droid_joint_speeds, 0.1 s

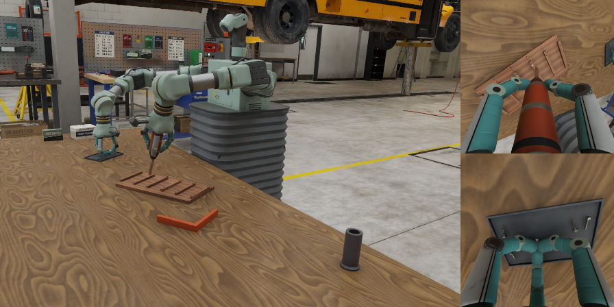R joints 86 31 -107 74 -112 84 -153, 585 -218 0, 0 0 -100, 99 -14 0, 0, tips 0 -9 131, 7 4 131, -6 4 130. L joints 106 49 -115 71 -79 87 -72, 574 324 158, 2 -40 -92, 50 -79 35, 25, tips 0 21 145, 18 -10 145, -18 -10 145. Torso joints 291. Base. Camera 1074 1505 502, -54 -80 -27, -83 55 4

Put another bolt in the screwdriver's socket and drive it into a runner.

[0.00, 0.00, 0.00, 0.00, 0.00, 0.00, 0.00, 1.00, 0.000, 0.000, 0.000, 0.000, 0.000, 0.000, 0.000, 0.000, 0.000, 0.00, 0.00, 0.00, 0.00, 0.00, 0.00, 0.00, 0.93, 0.000, 0.000, 0.000, 0.000, 0.000, 0.000, 0.000, 0.000, 0.000, 0.000, 0.000, 0.000, 0.00]
